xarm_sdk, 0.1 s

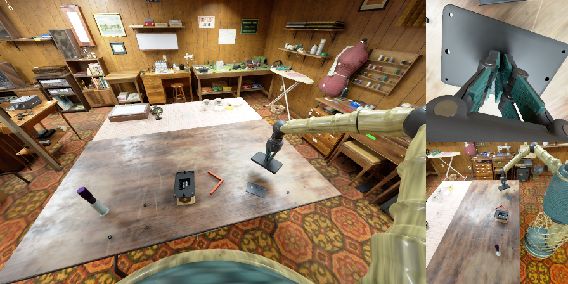R 762 -408 915, -7 7 -100, 75 66 0, 6. Camera 136 -6 1589, 77 -5 -63, -6 -100 0
arm.set_servo_cartesian([762.3, -407.9, 915.1, -179.8, -5.7, 131.2])
arm.set_gripper_position(49)

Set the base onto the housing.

arm.set_servo_cartesian([745.3, -361.4, 926.6, -179.8, -5.7, 146.2])
arm.set_gripper_position(0)
